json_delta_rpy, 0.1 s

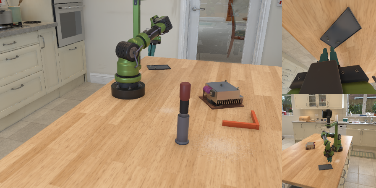R -33 506 89, -5 -24 -97, 98 -19 0, 11. Camera 464 -1164 485, -30 88 -36, 95 32 0

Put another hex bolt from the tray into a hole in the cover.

{"arm": {"position": {"x": 0.0, "y": -0.1, "z": -1.1}}}
